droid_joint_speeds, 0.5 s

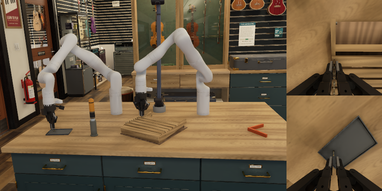R joints -52 48 -22 89 23 48 165, 466 -658 50, 0 0 -100, 59 81 0, 8. L joints 31 48 -47 94 41 56 117, 309 -92 89, 0 -1 -100, 50 86 -1, 6. Camera 2002 176 633, -96 -14 -24, -14 99 -4

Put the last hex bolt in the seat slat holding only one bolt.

[-0.07, 0.07, -0.11, 0.02, 0.16, -0.04, -0.05, 0.89, 0.01, 0.01, 0.01, 0.01, 0.01, -0.02, -0.01, 0.76]
